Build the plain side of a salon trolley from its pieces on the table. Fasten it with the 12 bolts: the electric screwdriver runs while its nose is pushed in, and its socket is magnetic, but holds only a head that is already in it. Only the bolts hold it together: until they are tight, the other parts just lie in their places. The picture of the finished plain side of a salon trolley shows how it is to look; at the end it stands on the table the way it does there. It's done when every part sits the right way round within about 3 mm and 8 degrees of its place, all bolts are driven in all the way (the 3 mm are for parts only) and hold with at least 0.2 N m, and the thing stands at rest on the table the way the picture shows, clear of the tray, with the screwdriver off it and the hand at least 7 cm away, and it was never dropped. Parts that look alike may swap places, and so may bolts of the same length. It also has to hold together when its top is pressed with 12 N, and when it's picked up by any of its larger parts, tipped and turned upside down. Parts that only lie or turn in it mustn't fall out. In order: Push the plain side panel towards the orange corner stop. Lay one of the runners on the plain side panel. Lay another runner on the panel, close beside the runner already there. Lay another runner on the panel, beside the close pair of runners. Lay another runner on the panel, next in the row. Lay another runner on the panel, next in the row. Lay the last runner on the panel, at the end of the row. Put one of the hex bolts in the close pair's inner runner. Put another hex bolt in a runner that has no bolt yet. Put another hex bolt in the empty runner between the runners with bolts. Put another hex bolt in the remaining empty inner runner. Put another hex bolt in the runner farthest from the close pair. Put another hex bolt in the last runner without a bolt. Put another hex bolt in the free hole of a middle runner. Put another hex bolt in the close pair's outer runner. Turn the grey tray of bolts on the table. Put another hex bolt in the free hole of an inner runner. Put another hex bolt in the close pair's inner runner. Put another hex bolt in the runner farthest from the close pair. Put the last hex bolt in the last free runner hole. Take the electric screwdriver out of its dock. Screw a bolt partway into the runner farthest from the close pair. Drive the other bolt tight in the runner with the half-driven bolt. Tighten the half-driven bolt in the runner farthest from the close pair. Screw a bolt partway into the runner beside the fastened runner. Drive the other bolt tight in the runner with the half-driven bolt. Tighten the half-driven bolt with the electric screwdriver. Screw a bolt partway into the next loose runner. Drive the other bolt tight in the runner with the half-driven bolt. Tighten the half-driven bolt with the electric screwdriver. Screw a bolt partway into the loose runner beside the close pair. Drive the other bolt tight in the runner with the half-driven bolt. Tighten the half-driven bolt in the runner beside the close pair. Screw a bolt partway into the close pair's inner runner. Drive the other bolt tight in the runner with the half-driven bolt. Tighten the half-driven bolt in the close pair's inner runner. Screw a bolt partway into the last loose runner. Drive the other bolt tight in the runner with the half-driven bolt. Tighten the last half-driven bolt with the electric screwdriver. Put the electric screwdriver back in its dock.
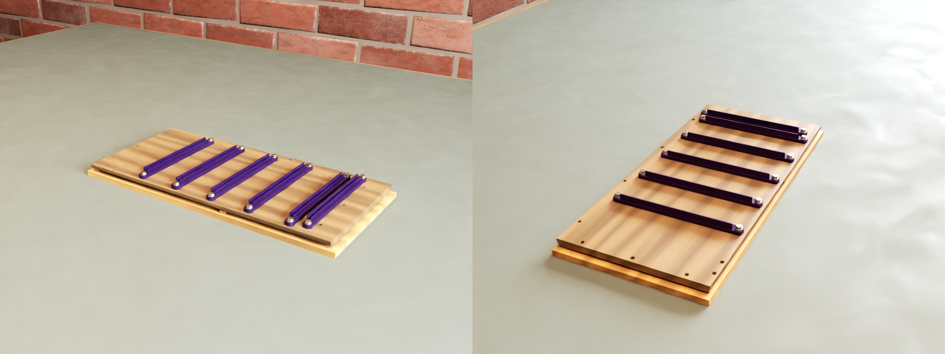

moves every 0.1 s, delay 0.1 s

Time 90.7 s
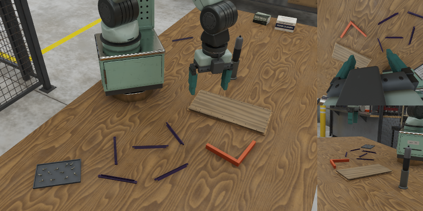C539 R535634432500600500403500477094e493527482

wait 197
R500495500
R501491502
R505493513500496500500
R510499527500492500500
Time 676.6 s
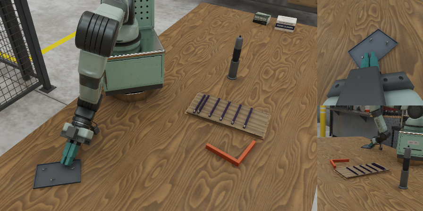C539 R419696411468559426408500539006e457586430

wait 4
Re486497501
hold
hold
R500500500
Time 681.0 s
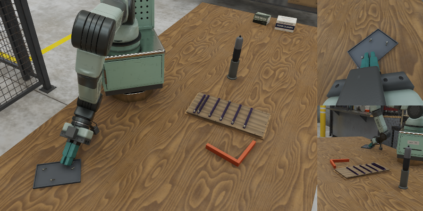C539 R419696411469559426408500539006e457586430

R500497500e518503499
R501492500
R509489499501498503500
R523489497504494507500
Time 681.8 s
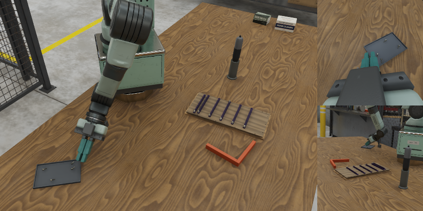C539 R436690409470563428405479521006e479579433

R551496502511483516500
R551496505510483515500
R552497507511483515500
R550497509511484515500
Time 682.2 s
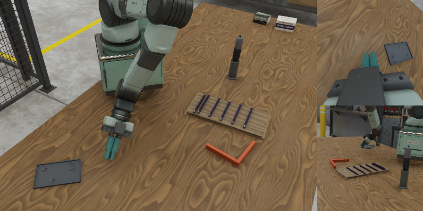C539 R458688411472568432411455492006e504574444

R551497512510483515500
R549498515510482515500
R550498517510481514500
R549498519510481514500
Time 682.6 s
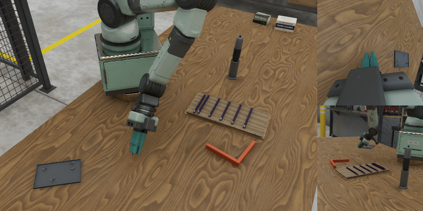C539 R483686417475573436432440458006e528569468

R547499520510481514500
R547499523510480514500
R545499527510480514500
R545499530510479514500
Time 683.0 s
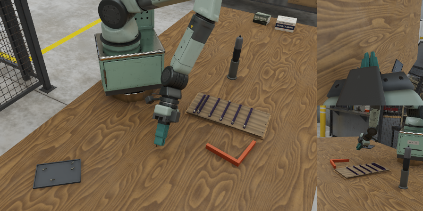C539 R500686425477577440457437436006e538568485

R542499532509479513500
R541499534509479513500
R538500535509478513500
R537501537510477513500
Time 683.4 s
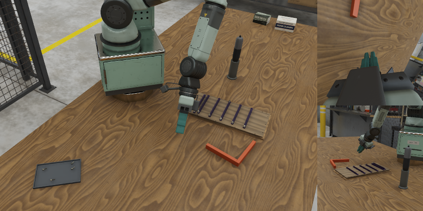C539 R519685439480581444493442419006e545569510

R533502539509478513500
R533502542509476512500
R529502542509476512500
R529501545509475512500
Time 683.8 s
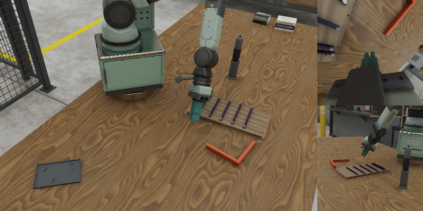C539 R533686456483585449532456416006e545568529

R526502546509474512500
R522502547509474511500
R519502549509474511500
R516503549508474511500
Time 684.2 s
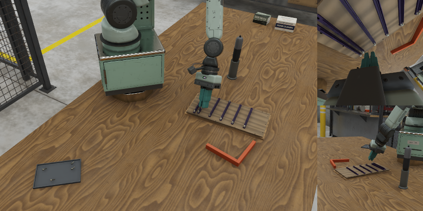C539 R544687476487588455568475431006e541565541

R513503549508473510500
R510504548508473510500
R508505546507475508500
R504506539506480506500
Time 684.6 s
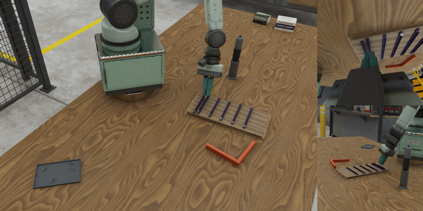C539 R549688498490591460593494463006e537561549

R502507530504487504500
R501507520
R500505510
hold
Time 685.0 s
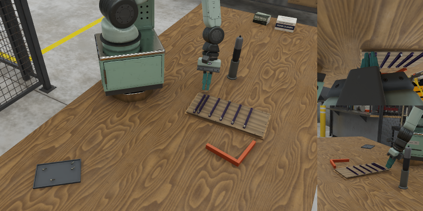C539 R550691509492593463598500478006e535561554

R500501500
hold
hold
R500500500
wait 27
R500500498
R499501496
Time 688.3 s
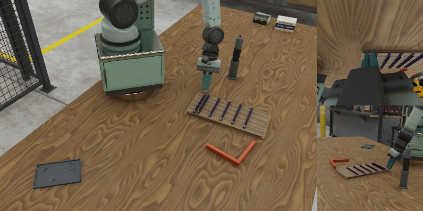C539 R550691509492593463597500477006e535562554

R498502493
R498503493
R499503495
R500503498
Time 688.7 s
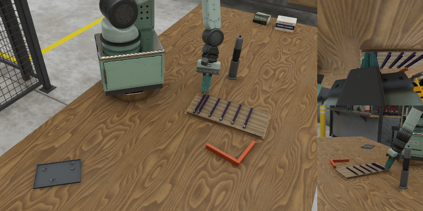C539 R550692507492593463597500477006e536562553

hold
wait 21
R500501500
R500502500
R500503500
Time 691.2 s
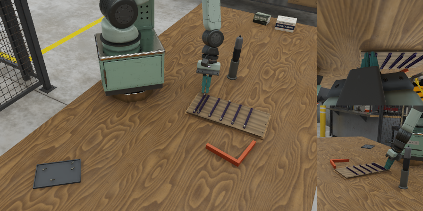C539 R550693506492593463597500477006e536563553

R500503500
R500503500
hold
R500502500
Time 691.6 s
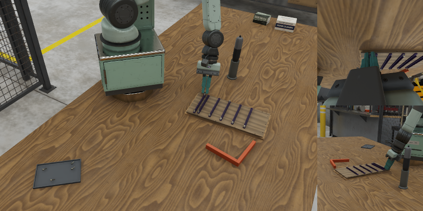C539 R550693506491592463597500477006e536564553

hold
R500501500
hold
hold
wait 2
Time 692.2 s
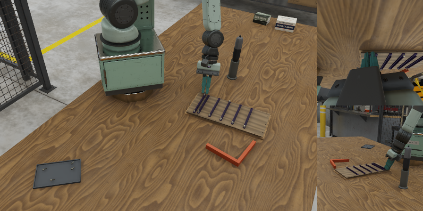C539 R550693506491592463597500477006e536564553

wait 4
Re503497487
hold
hold
hold
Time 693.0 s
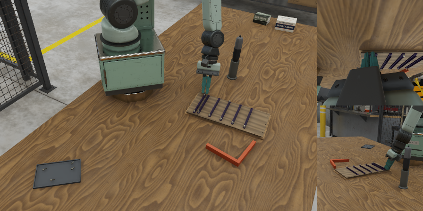C539 R550693506492592463597500477006e537562550

R500500500
R500499500
R500499499
hold
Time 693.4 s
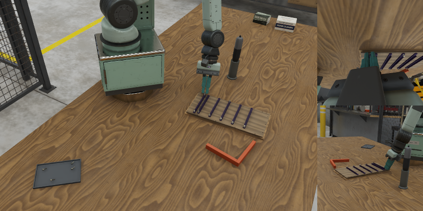C539 R550693506492593463597500477006e537562550

hold
hold
hold
hold
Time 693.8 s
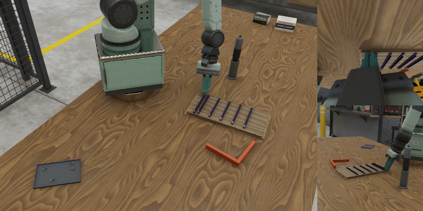C539 R550693506492593463597500477006e537562549

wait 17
R499501500
hold
R499502500
R500503500
R500503500
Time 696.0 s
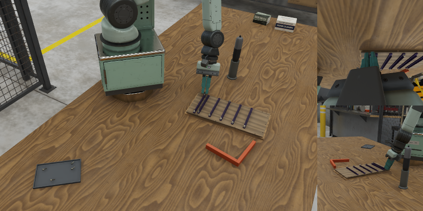C539 R549694506492593463597500477006e537563550

R500502500
R500502500
R500502500
hold
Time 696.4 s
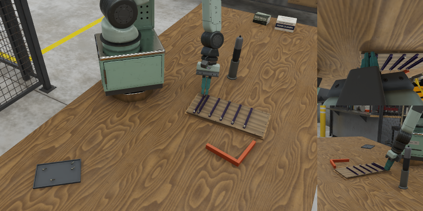C539 R549695506492593463597500477006e538564550

R500502500
R500501500
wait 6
Re503498490
hold
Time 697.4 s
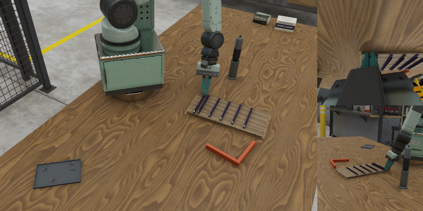C539 R549695506492592463597500477006e538563549

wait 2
R500500500
hold
R500499500
R500499500500500500514
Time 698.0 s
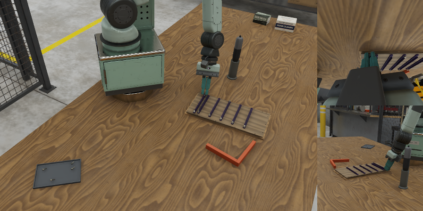C539 R549695506492593463597500477006e538563547

R500500500500500500506
hold
hold
hold
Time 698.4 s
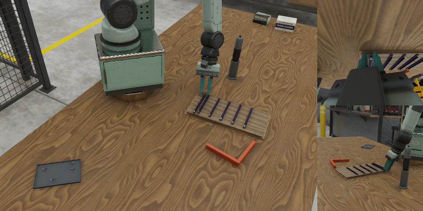C539 R549695506492593463597500477014e538563547

hold
hold
hold
hold
hold
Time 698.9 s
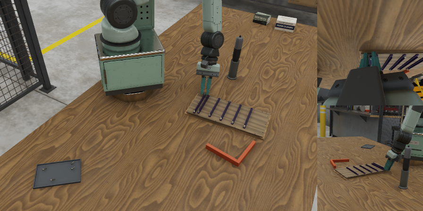C539 R549695506492593463597500477012e538563547

hold
Re501499495
hold
hold
hold
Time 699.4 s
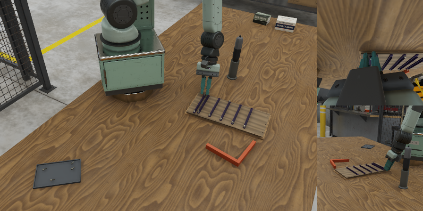C539 R549695506492593463597500477012e538562546

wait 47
R500499500
R500494500
R500489498
R499487491500504499500
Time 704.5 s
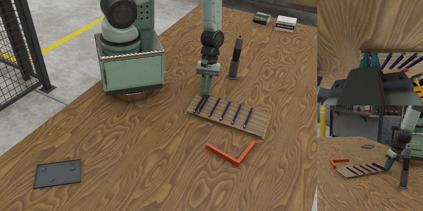C539 R550693506492593463597500477012e538561546

R499488483500508497500
R498490477501513494500
R497491473501516493500
R496493471501517493500
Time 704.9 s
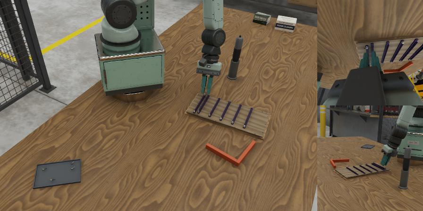C539 R549688498492593465593494464012e537556540

R495494470501517494500
R493495469501517494500
R491495468501517494540
R490495467501517493540
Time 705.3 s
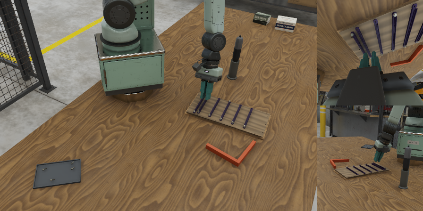C539 R545685483493595469578486439016e537553525

R489495467501518494540
R487496467502517494540
R485496466502518494540
R484496467501518495535
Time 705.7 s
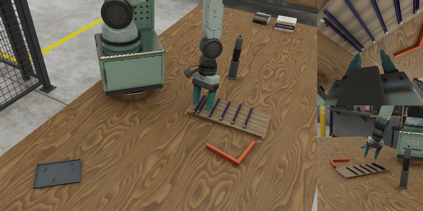C539 R540684470494596472560482422067e535551514

R483496467501517495500
R480496466501517495500
R479497467502518495500
R478497469502518495500
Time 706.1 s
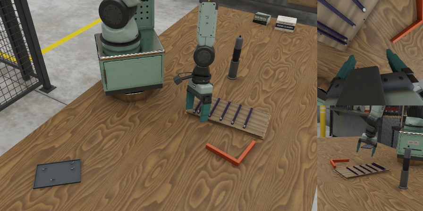C539 R531682455494597476533480408094e528547493

R475497468501518495500
R473497469501517495500
R473497471502517496500
R470497471502518496500
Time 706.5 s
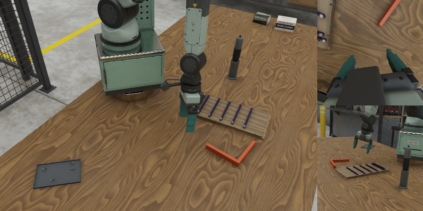C539 R520681441495598480506480402094e517545477

R469497472502518496500
R467497473502518496500
R465497473502518496500
R464498475502518497500
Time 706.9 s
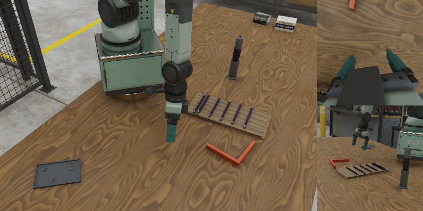C539 R508680431496599484482483403094e506544467

R462498476502518497500
R461498479502518497500
R460497480501518497500
R459498482502518497500
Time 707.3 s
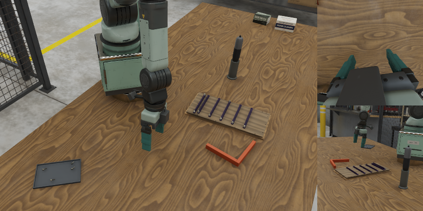C539 R491679421497599487455487411094e489544456

R457498483502518498500
R455498485502518498500
R455499487502518498500
R454499489502518498500
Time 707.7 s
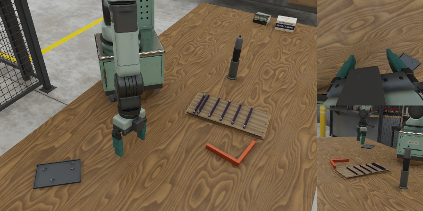C539 R472678415498600491433492427094e472544451

R452498490502518498500
R452498492502518498500
R451499495502518498500
R450499498502518499500
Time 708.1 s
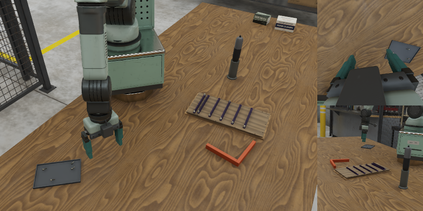C539 R451677411499600495415496447094e456545450

R450499499502518499500
R450500502503519499500
R451500504503518499500
R457500505502513500500
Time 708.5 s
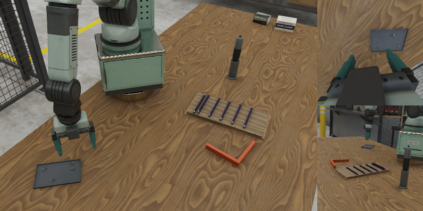C539 R430677411500600499404500473094e442547451

R462500505501509500500
R473501505500505500500
R484501503
R492501502
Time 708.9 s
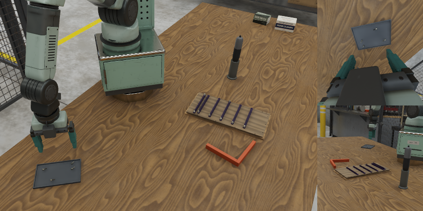C539 R416677414500600500401500484094e433549452

hold
hold
hold
Re493500503
hold
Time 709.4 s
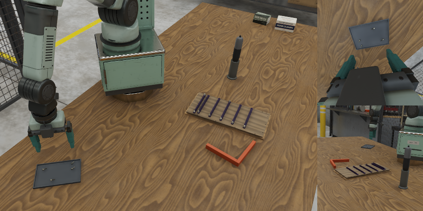C539 R414677414500600500401500484094e432549453

hold
hold
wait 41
R500498500
R500494500500499500500
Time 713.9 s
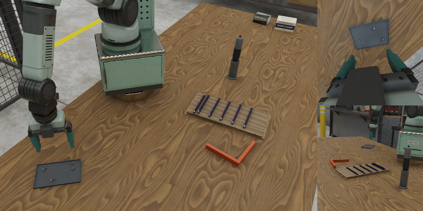C539 R414677414500600500401500484094e430549453

R499491500500497500500
R498492500500492500500
R497493500500487500500
R497495500500485500500
